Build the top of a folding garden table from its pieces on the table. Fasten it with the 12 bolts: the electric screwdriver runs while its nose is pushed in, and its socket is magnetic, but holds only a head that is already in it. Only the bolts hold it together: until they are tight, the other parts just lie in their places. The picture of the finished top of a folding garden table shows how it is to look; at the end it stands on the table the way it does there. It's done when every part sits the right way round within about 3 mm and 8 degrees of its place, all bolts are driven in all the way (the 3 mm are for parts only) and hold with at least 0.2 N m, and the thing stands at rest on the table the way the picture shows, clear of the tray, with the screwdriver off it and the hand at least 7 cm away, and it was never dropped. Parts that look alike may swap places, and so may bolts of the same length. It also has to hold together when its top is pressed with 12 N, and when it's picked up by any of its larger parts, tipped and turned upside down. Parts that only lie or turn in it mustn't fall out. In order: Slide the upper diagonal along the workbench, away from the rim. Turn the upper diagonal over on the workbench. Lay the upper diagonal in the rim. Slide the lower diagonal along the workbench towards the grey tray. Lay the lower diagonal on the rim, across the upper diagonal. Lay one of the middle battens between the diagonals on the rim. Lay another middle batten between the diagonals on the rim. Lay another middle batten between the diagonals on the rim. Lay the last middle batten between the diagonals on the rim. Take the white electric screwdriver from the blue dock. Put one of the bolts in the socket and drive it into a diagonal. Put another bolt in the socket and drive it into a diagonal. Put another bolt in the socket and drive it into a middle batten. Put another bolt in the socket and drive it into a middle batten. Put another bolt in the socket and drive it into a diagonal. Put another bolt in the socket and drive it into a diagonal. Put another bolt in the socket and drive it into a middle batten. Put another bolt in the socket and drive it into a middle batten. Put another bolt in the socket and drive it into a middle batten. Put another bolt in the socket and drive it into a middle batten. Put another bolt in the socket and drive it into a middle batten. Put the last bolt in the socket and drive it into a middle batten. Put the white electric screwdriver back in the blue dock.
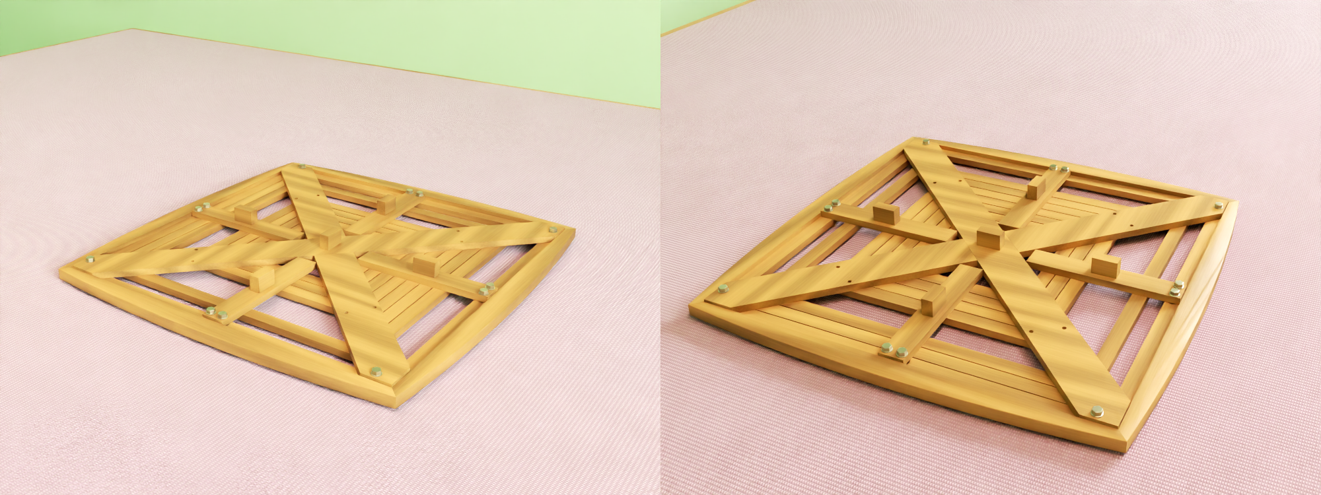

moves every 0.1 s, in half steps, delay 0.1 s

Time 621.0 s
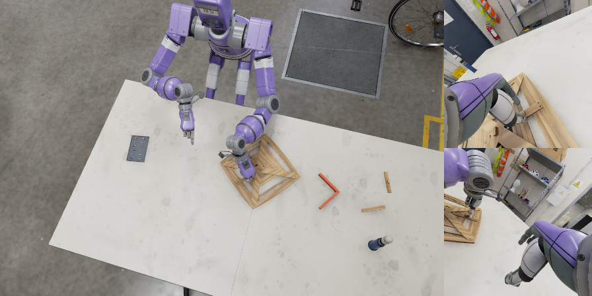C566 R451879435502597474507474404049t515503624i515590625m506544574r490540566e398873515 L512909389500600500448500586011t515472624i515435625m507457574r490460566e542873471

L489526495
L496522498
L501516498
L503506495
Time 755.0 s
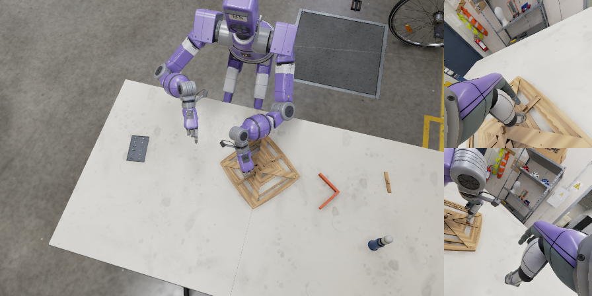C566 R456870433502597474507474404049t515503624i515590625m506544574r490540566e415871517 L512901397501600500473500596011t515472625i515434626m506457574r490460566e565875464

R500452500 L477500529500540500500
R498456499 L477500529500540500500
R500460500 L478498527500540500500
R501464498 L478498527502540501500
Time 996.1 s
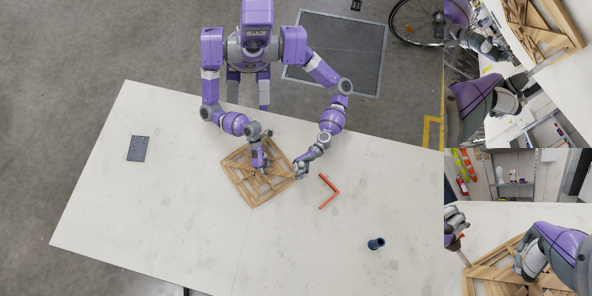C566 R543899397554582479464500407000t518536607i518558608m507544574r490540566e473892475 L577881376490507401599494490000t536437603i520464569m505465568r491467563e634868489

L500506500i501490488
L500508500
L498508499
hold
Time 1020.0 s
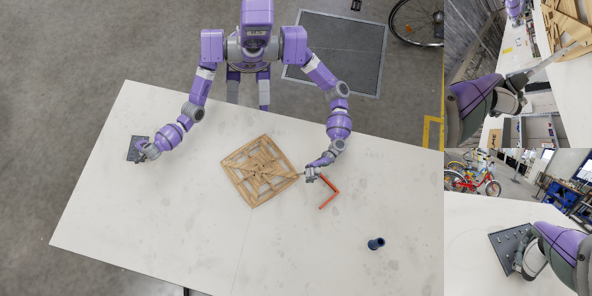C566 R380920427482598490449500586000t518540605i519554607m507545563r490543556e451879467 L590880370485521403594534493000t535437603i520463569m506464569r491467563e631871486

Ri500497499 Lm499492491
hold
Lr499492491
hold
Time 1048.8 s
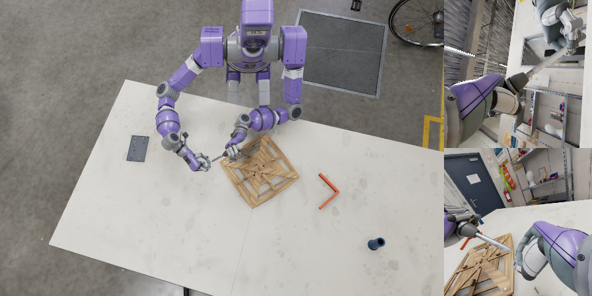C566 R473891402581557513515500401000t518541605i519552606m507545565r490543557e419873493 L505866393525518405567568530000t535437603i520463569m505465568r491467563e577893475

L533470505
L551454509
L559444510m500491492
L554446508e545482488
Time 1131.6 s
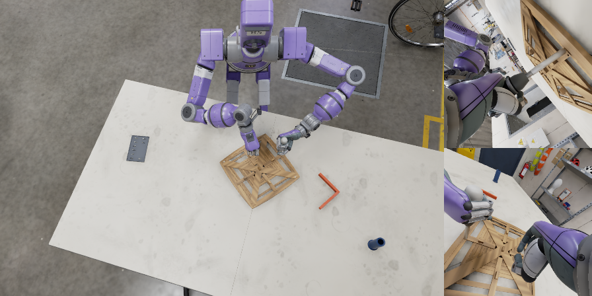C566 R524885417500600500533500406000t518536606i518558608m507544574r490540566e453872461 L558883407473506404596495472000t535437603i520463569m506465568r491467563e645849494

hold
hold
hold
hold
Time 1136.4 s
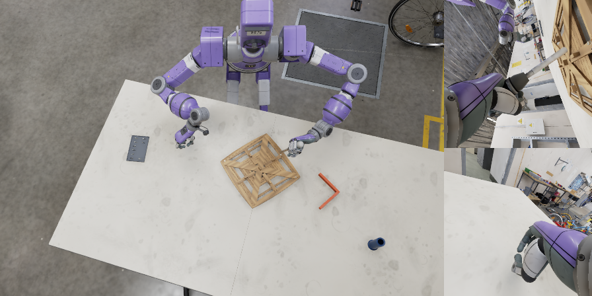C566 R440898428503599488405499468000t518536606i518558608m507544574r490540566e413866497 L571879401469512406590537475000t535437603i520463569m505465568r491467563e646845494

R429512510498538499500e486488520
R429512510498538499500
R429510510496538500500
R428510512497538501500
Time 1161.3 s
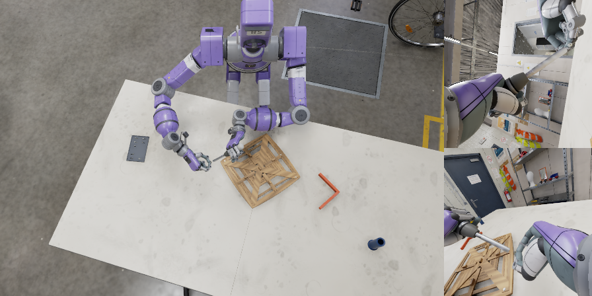C566 R474891403581557513515500401000t518541606i519553607m507545562r490543556e415866493 L508868394536532412561564548000t535437603i520463569m505465568r491467562e581873456

hold
Ri501497498
R502500501
R505498503m500500501
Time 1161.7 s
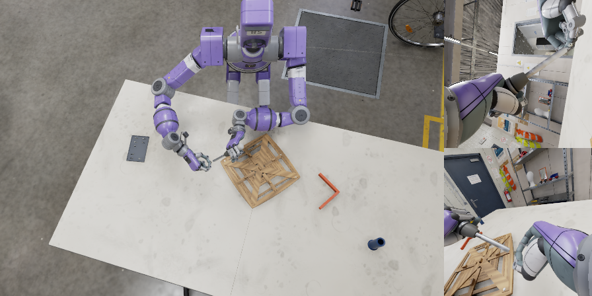C566 R474891403581557512515500401000t518541606i519553607m507545562r490543556e415866493 L508868394536532412561564548000t535437603i520463569m505465568r491467562e581873456

R507496503t500503498
R510492502r500500501
R510492502m500500501
R508494502i500498499
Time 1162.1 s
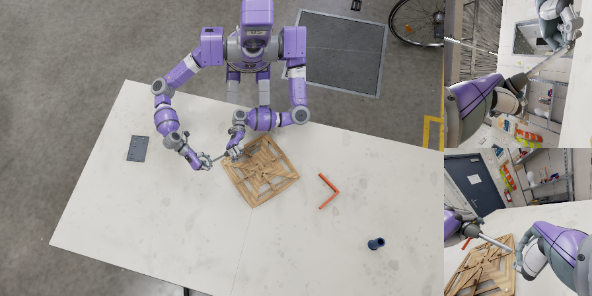C566 R476890403581557513516500401000t518541606i519553607m507545563r490543557e415866493 L508868394536532412561564548000t535437603i520463569m505465568r491467562e581873456

R504496500
R504498497m500500501
Rr500500501
hold
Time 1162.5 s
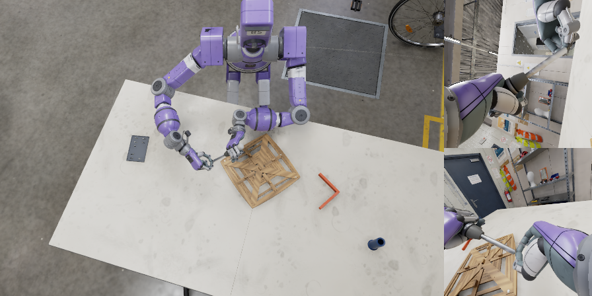C566 R476889403581557513515500401000t517541606i519554608m507545564r490543557e415866493 L508868394536532412561564548000t535437603i520463569m505465568r491467562e581873456

R501500503
hold
R500498504
Rr500499500
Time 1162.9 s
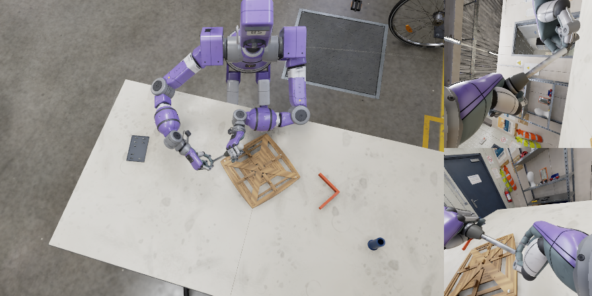C566 R477889404581557512515500401000t517541606i519554607m507545565r490543558e415866493 L508868394536531412561563548000t535437603i520463569m505465568r491467562e581873456

R499498502 Lm501491492
R498498499
R499498497
R502500496
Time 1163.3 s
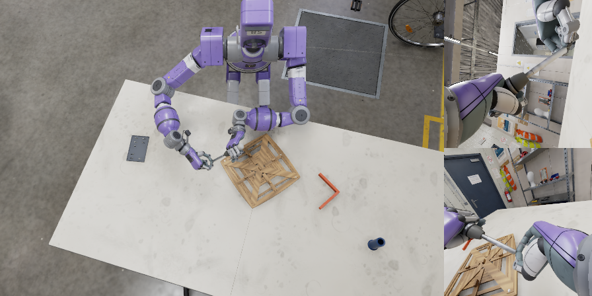C566 R476889404581557513516500401000t517541606i519554607m507545565r490542558e415866493 L508868394536532412561564548000t535437603i520463569m506464568r491467562e581872456

hold
R502500501
R502498501 Lm499491491
R504498502
R502500501
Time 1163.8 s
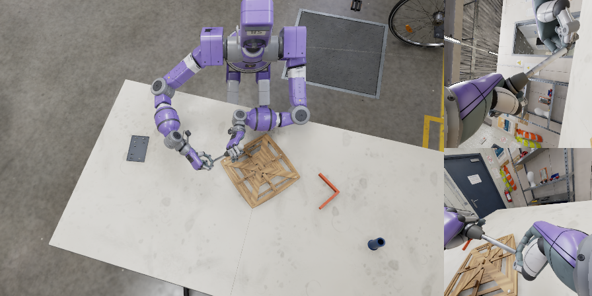C566 R477889403581557512515500401000t517541606i519554607m507545565r490542558e415866493 L508868394536532412561564548000t535437603i520463569m506465568r491467562e581873456

R496504500 Lr499492492
R492506498t501503499
R491508500
R491510500t501503498 Lm500491492
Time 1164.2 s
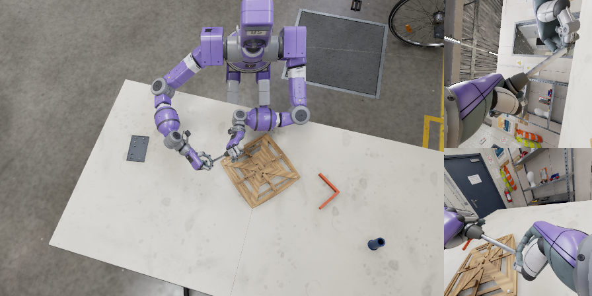C566 R476890403581557513516500401000t518541606i519554608m507545565r490542558e415866493 L508868394536532412561564548000t535437603i520463569m505465568r491467562e581873456

R491510500
Ri500497499
R498500499t500502499
hold
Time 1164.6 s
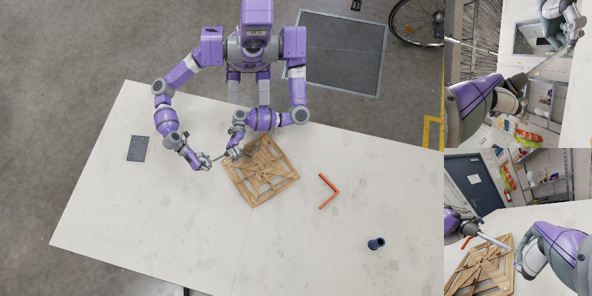C566 R474891403581557513515500401000t518542605i519553608m507545565r490542558e415867494 L508868394536532412561564548000t535437603i520463569m505465568r491467562e581873456

hold
R500500500
hold
hold
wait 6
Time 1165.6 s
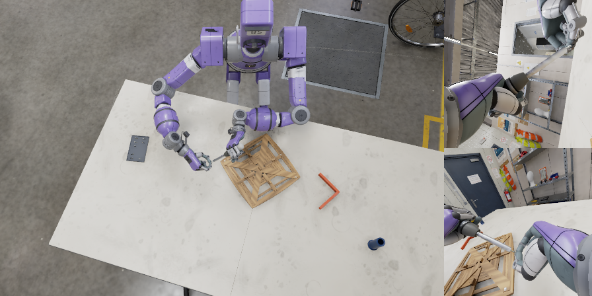C566 R474891403581557513516500401000t518542605i519553608m507545565r490542558e415867494 L508868394536532412561564548000t535437603i520463569m505465568r491467562e581873456

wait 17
Lm501491491
hold
hold
hold
Lm500491492
hold
hold
hold
hold
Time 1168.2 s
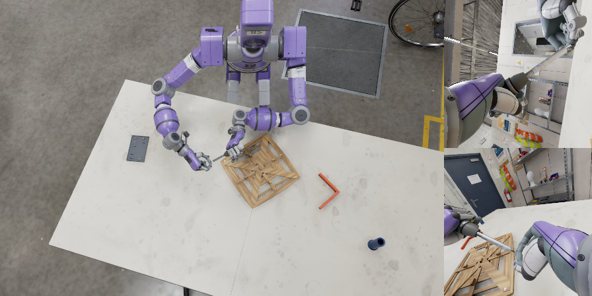C566 R474891403581557513515500401000t518542605i519553608m507545565r490542558e415867494 L508868394536532412561564548000t535437603i520463569m506465568r491467562e581873456

Lm499491492
hold
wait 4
Le498514510
Le493534523
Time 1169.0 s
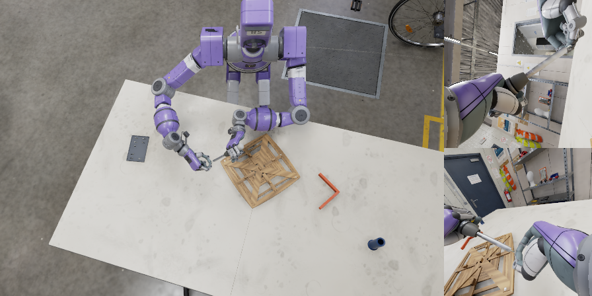C566 R474891403581557512515500401000t518542605i519553608m507545565r490542558e415867494 L508868394536532412561564548000t535437603i520463569m505465568r491467562e581873457

Le489546532
Le487548536
Rt500502499m500499501r500500501 L508494502500502500500e497536530
Rt500499500i500501499m500500502r500499504 L522486504501504498500
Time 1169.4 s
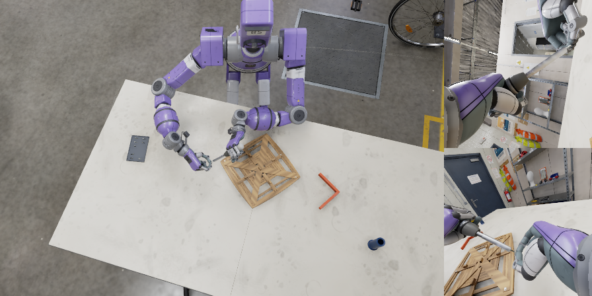C566 R474891403581557513515500401000t518542605i519553608m507544565r490542558e415867494 L508868395536532412561563548000t535437603i520463569m505464568r491467562e579882463

R502502501499500502500t500496501i500504500m499499507r500499506 L539484507500510491500m500491491
R501506503498500504500t499495501i499505500m499499505r500499506 L548494510501516483500
R513506506493498510500t500496501m500500503r500499505 L554504512502522477500
R532500513488498516500m500500502 L558506514501526474500
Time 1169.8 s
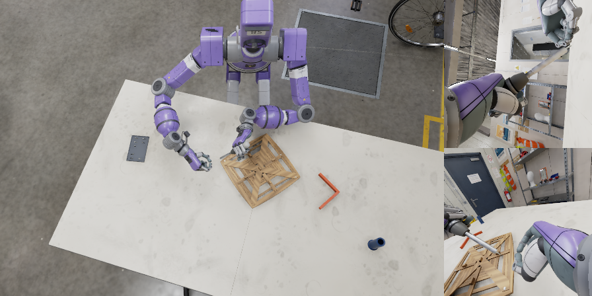C566 R475892404579560512516498401000t517537606i518557607m506543570r490540565e415866494 L517867396530529409572555541000t535437603i520463569m505465568r491467562e593880465

R550492517485498522500t500499500m500500502 L559504515500528476500e609458517
R556486518485498526500m500500503 L558504514500526476500m501491492
R560486518486496529500 L560506513499526475500
R560490518486496529500m500500502 L559506510497526474500
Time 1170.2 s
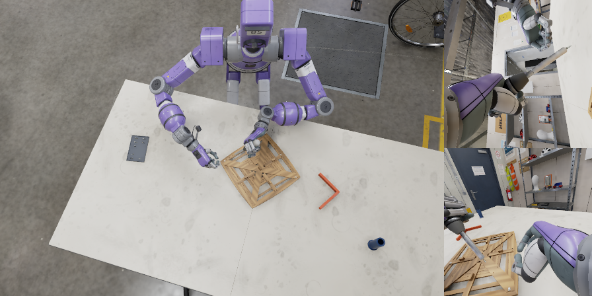C566 R486891407567574506519491402000t518537606i518558608m506543573r490540566e413863493 L529868399517523404588541525000t535437603i520463569m506465568r491467562e615872470

R561490516486496529500 L559504510496526476500
R561488516488496530500 L559504510496526476500
R563488517490496531500 L561504511494528475500e576438550
R561490516492498531500 L560506509491526476500m499491491
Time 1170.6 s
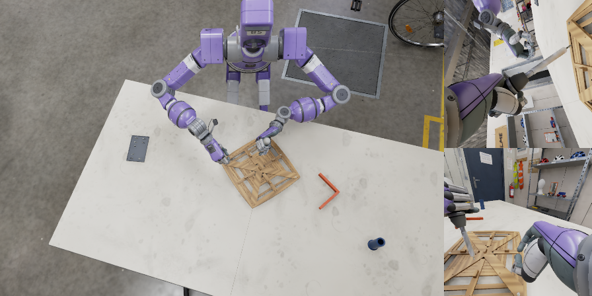C566 R498889410549587501524487404000t517536606i518558608m506543574r490540566e417864487 L541868401501517401597524505000t535437603i520463569m506465568r491467562e632860479

R559488515493498532500 L560506509491526478500
R558488517495496533500 L560504509491526478500
R560490518498496532500 L560504509491526478500
R558490517499498530500e557492436 L556506507488526479500m500491492
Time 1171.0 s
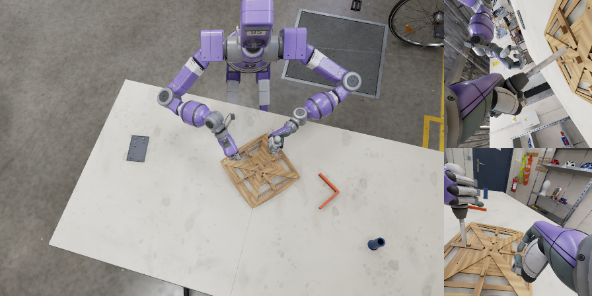C566 R510887414528596498529490405000t517536606i518558608m506543574r490540566e427865475 L552869403485510402599507486000t535437603i520463569m505465568r491467562e642853491

R556490513500498529500 L550512506489522481500
R557492511501496529500 L541522506492516485500
R554492512502496528500 L527528504495510491500
R545492513501498525500 L515534501498506495500
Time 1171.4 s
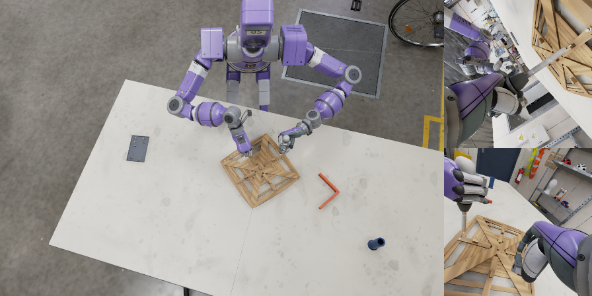C566 R521886416508600499532497405000t517536606i518558608m506543574r490540566e441863462 L560873405474505404596495473000t535437603i520463569m505465568r491467562e643861501

R527496508501498516500 L503528499
R513498504501498507500 L498516499
hold
hold
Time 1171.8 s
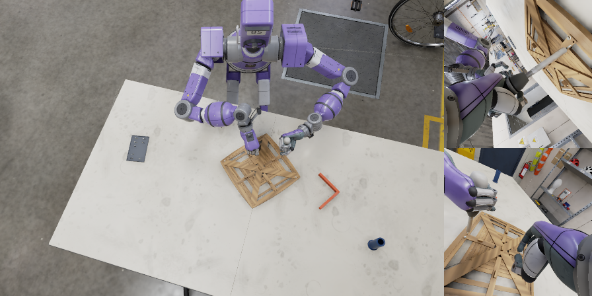C566 R524885417500600500533500406000t517536606i518558608m506543574r490540566e446861458 L561877405473505404596494472000t535437603i520463569m505465568r491467562e642865502

hold
hold
hold
hold
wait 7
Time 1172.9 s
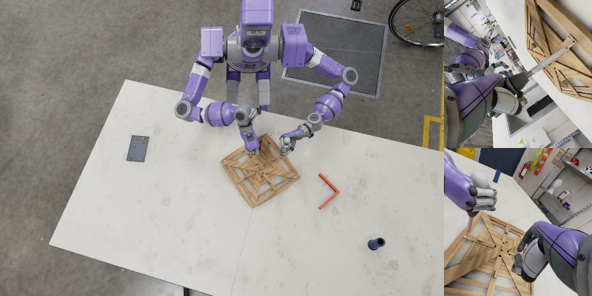C566 R524885417500600500533500406000t517536606i518558608m506543574r490540566e446861459 L561877405473505404596494472000t535437603i520463569m505465568r491467562e642865502

hold
hold
hold
hold
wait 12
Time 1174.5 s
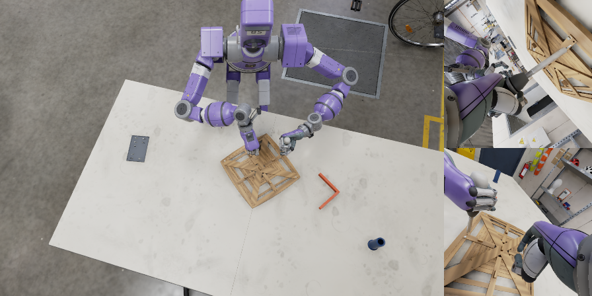C566 R524885417500600500533500406000t517536606i518558608m506543574r490540566e446861459 L561877405473505404596494472000t535437603i520463569m505465568r491467562e642865502

hold
hold
hold
hold
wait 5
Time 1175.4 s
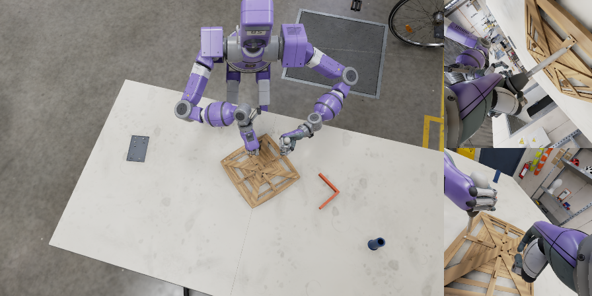C566 R524885417500600500533500406000t517536606i518558608m506543574r490540566e446861459 L561877405473505404596494472000t535437603i520463569m505465568r491467562e642865502

hold
hold
hold
hold
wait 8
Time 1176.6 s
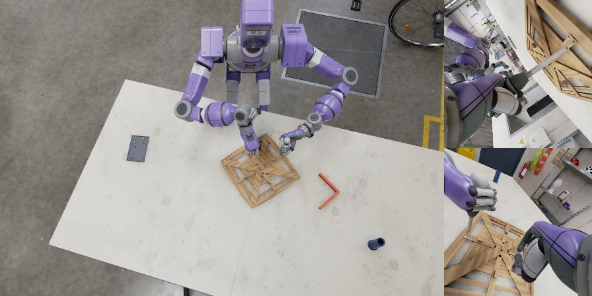C566 R524885417500600500533500406000t517536606i518558608m506543574r490540566e446861459 L561877405473505404596494472000t535437603i520463569m505465568r491467562e642865502

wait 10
Lr500491492
L501502503
L500508504
L500510504
L500512504
L501510503
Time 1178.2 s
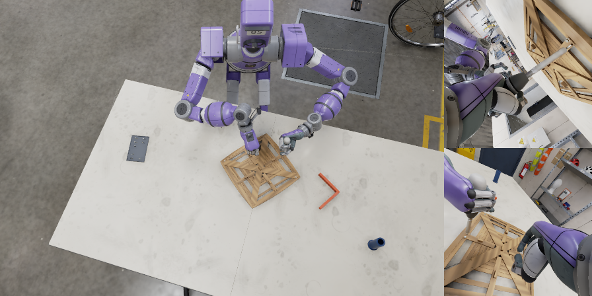C566 R524885417500600500533500406000t517536606i518558608m506543574r490540566e446861459 L561879405473505404596494472000t535437603i520463569m505465568r491467562e641866503

L499510502
L500500500
hold
Lr499492492
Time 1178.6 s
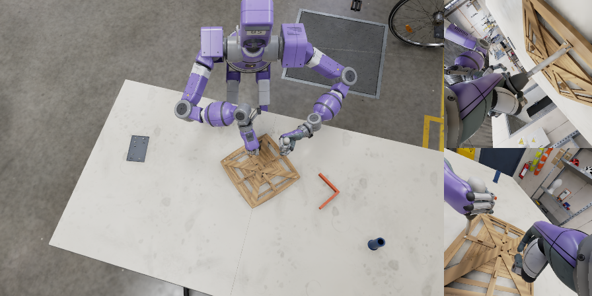C566 R524885417500600500533500406000t517536606i518558608m506543574r490540566e446861459 L561879405473506404596494472000t535437603i520463569m505465568r491467562e641866503

hold
hold
hold
hold
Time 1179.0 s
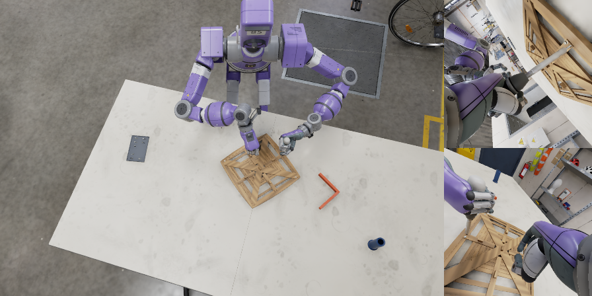C566 R524885417500600500533500406000t517536606i518558608m506543574r490540566e446861459 L561879405473505404596494472000t535437603i520463569m505465568r491467562e641866503

hold
hold
hold
hold
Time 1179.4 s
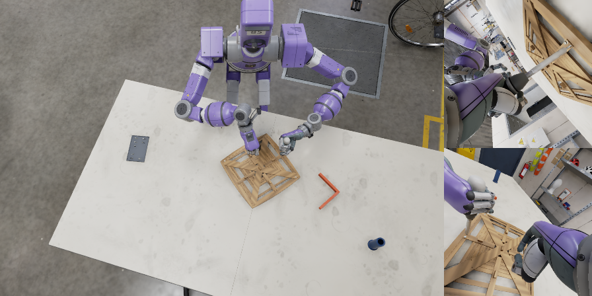C566 R524885417500600500533500406000t517536606i518558608m506543574r490540566e446861459 L561879405473506404596494472000t535437603i520463569m505465568r491467562e641866503

hold
hold
hold
hold
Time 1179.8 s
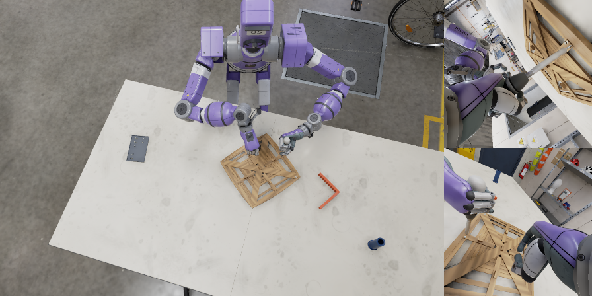C566 R524885417500600500533500406000t517536606i518558608m506543574r490540566e446861459 L561879405473505404596494472000t535437603i520463569m505465568r491467562e641866503

hold
Lr499492492
hold
hold
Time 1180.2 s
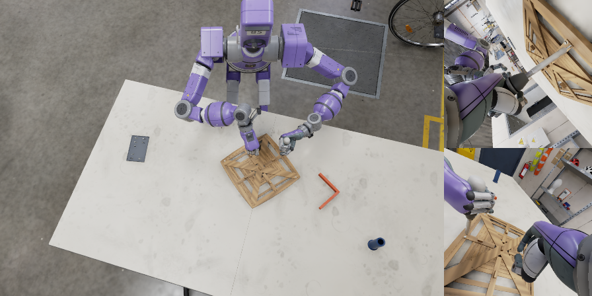C566 R524885417500600500533500406000t517536606i518558608m506543574r490540566e446861459 L561879405473506404596494472000t535437603i520463569m505465568r491467562e641866503

hold
hold
hold
hold
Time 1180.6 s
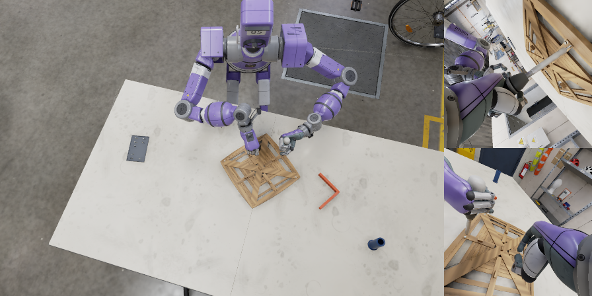C566 R524885417500600500533500406000t517536606i518558608m506543574r490540566e446861459 L561879405473505404596494472000t535437603i520463569m505465568r491467562e641866503

hold
hold
hold
hold
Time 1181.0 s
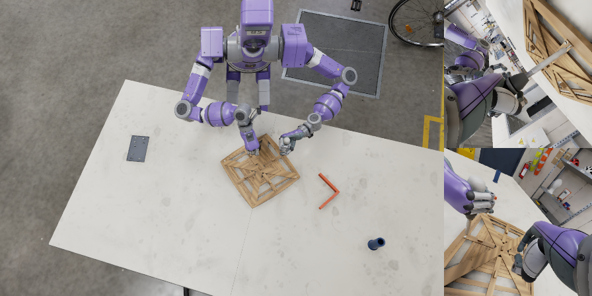C566 R524885417500600500533500406000t517536606i518558608m506543574r490540566e446861459 L561879405473506404596494472000t535437603i520463569m505465568r491467562e641866503

hold
hold
hold
hold
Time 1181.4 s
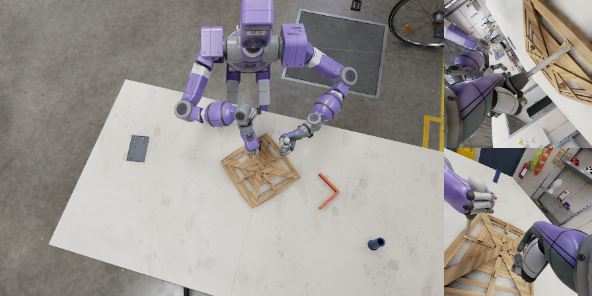C566 R524885417500600500533500406000t517536606i518558608m506543574r490540566e446861459 L561879405473505404596494472000t535437603i520463569m505465568r491467562e641866503

hold
hold
hold
hold
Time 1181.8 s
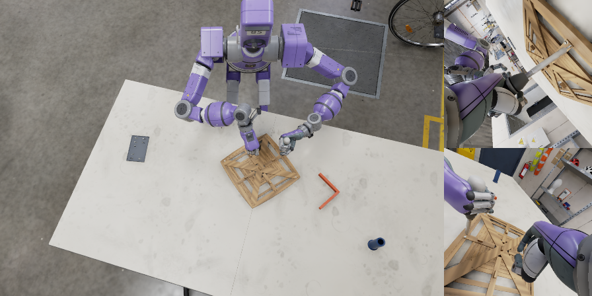C566 R524885417500600500533500406000t517536606i518558608m506543574r490540566e446861459 L561879405473505404596494472000t535437603i520463569m505465568r491467562e641866503

hold
hold
hold
hold
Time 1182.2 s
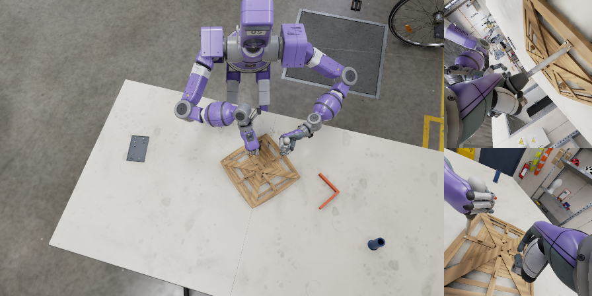C566 R524885417500600500533500406000t517536606i518558608m506543574r490540566e446861459 L561879405473506404596494472000t535437603i520463569m505465568r491467562e641866503

hold
hold
hold
hold
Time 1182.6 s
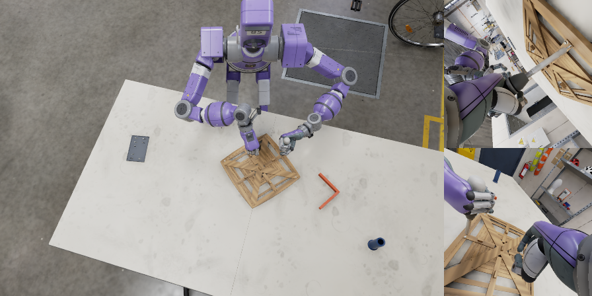C566 R524885417500600500533500406000t517536606i518558608m506543574r490540566e446861459 L561879405473505404596494472000t535437603i520463569m505465568r491467562e641866503

hold
hold
hold
hold
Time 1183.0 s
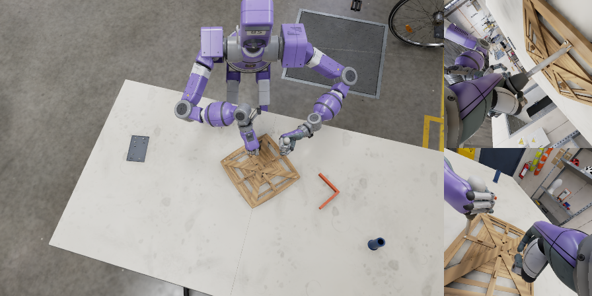C566 R524885417500600500533500406000t517536606i518558608m506543574r490540566e446861459 L561879405473505404596494472000t535437603i520463569m505465568r491467562e641866503

hold
hold
hold
hold
